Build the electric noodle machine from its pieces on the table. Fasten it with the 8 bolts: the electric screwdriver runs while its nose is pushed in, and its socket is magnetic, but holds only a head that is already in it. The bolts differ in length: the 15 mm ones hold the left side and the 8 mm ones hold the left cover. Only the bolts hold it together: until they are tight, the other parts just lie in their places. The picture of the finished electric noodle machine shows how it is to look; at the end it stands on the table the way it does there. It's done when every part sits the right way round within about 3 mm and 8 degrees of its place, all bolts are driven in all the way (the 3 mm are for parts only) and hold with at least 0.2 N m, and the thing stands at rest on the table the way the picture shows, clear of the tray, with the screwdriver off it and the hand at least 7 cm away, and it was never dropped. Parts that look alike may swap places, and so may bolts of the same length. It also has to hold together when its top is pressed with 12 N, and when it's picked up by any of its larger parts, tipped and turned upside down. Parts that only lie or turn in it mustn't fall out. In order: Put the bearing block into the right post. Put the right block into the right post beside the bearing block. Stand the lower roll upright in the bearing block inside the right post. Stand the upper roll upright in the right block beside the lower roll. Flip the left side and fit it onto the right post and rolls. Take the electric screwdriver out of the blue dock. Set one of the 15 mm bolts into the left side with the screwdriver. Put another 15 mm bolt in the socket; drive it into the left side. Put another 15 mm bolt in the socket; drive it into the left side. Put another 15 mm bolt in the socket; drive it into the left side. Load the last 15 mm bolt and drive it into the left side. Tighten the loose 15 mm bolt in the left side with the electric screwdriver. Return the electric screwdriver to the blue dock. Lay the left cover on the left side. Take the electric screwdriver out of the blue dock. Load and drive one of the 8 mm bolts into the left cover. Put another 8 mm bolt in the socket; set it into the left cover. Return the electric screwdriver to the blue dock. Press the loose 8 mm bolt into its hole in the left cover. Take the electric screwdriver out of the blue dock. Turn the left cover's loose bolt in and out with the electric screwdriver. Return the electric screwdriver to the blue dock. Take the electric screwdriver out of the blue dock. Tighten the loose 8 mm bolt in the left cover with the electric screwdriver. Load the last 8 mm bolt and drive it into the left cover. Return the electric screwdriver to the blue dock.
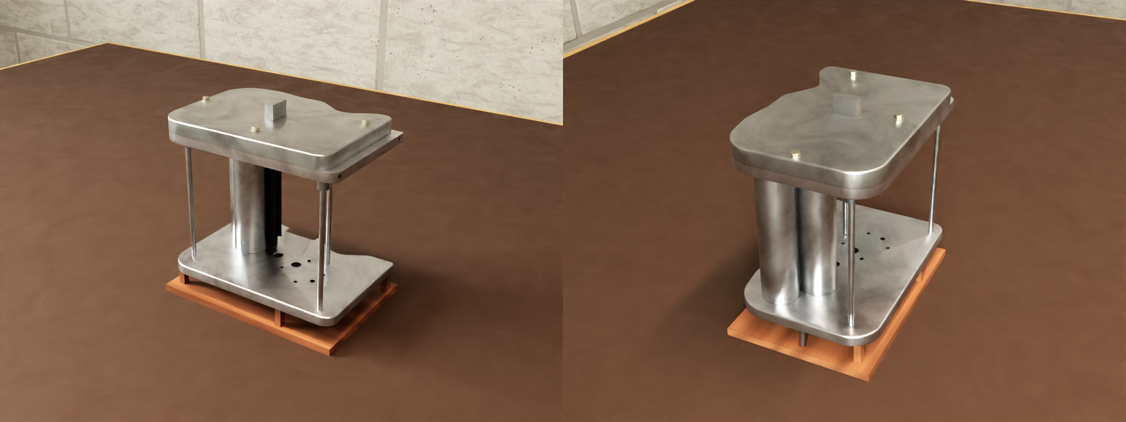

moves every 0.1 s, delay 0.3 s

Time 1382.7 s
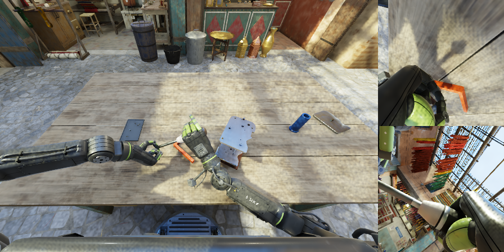C550 R498602336477513596447415499000t515543622i521549625m504545621r488547622l473589609e588622250 L469622326551533580462425555000t518461606i519448608m507455563r490457556l478459551e373564269 E500550

L502499500
L502499501t499497499
hold
L502499500
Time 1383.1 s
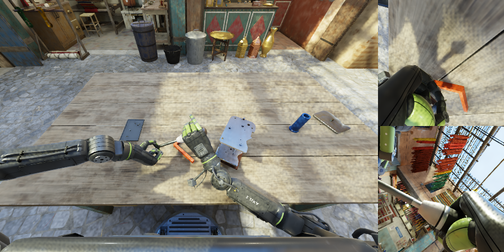C550 R498602336477513596447415499000t515543622i521549625m504545621r488547622l473589609e588622250 L469622326551533580462425555000t518461606i519448608m507455563r490457556l478459551e373564270 E500550

hold
hold
hold
hold
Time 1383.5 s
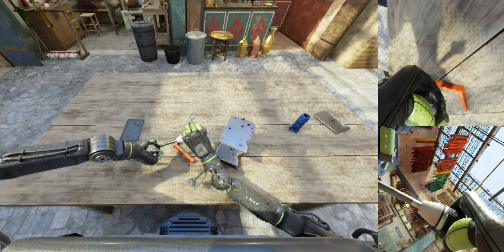C550 R498602336477513596447415499000t515543622i521549625m504545621r488547622l473589609e588622250 L469622326551533580462425555000t518461606i519448608m507455563r490457556l478459551e374564270 E500550

hold
hold
hold
hold
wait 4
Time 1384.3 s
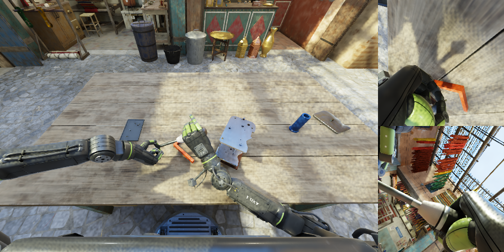C550 R498602336477513596447415499000t515543622i521549625m504545621r488547622l473589609e588622250 L469622326551533580462425555000t518461606i519448608m507455563r490457556l478459551e374564270 E500550

L501499500
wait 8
L501499498
hold
L501499498
hold
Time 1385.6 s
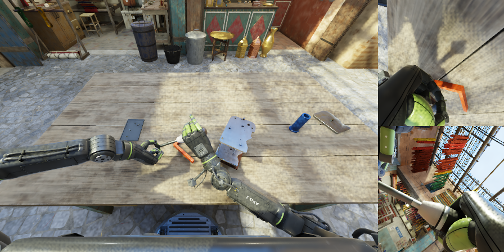C550 R498602336477513596447415499000t515543622i521549625m504545621r488547622l473589609e588622250 L469622326551533580462425555000t518461606i519448608m507455563r490457556l478459551e374564270 E500550

hold
L501498500
hold
hold
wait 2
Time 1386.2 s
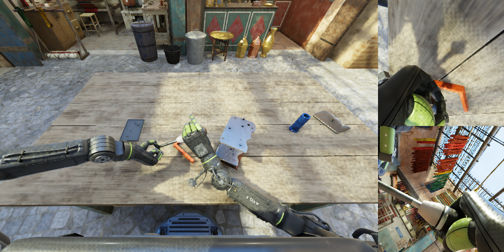C550 R498602336477513596447415499000t515543622i521549625m504545621r488547622l473589609e588622250 L469622326551533580462425555000t518461606i519448608m507455563r490457556l478459551e374564270 E500550

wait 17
L501499499t500497499
L501499498
L501500498
L501500500
hold
hold
hold
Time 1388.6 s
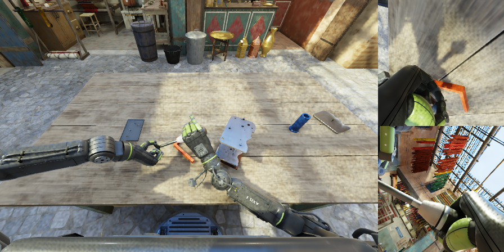C550 R498602336477513596447415499000t515543622i521549625m504545621r488547622l473589609e588622250 L469622326551533580462425555000t518461606i519448608m507455563r490457556l478459551e374564270 E500550

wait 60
L502499499500499500500
L502499499498496503500
L502498499495493506500
L502498499494491507500
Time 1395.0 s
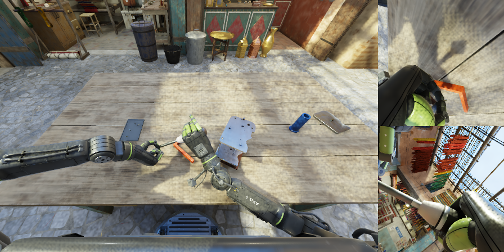C550 R498602336477513596447415499000t515543622i521549625m504545621r488547622l473589609e588622250 L469622326551533580462425555000t518461606i519448608m507455563r490457556l478459551e374564270 E500550

L502498500495491507500
L501498500
hold
hold
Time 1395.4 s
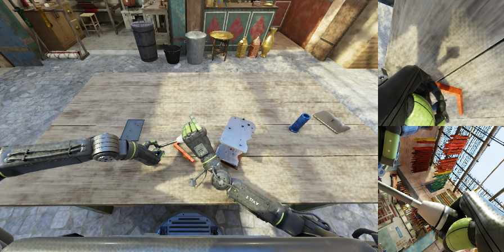C550 R498602336477513596447415499000t515543622i521549625m504545621r488547622l473589609e588622250 L469622326541541582462426556000t518461606i519448608m507455563r490457556l478459551e376565273 E500550

hold
hold
hold
hold
hold
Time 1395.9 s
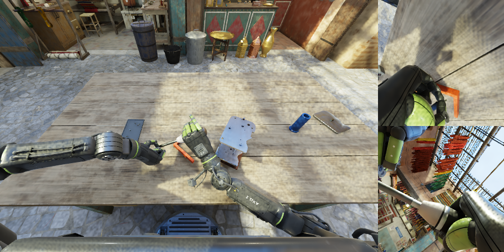C550 R498602336477513596447415499000t515543622i521549625m504545621r488547622l473589609e588622250 L469622326536544582463426556000t518461606i519448608m507455563r490457556l478459551e377565275 E500550

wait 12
L501499499500499501500
L501498499498496503500
L502498499496493505500
L502498499495492507500
L501498499495492507500
L500498499497494504500t499498499i501505496
Lm500500501r500501501l501500501
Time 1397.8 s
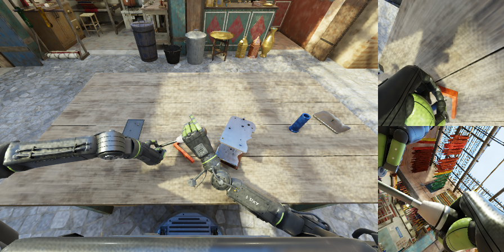C550 R498602336477513596447415499000t515543622i521549625m504545621r488547622l473589609e588622250 L469622326530548583462426556000t518461606i519448608m507455563r490457556l478459551e378566278 E500550

L500499499m500500502
Lt500498499
Lr500500501
hold
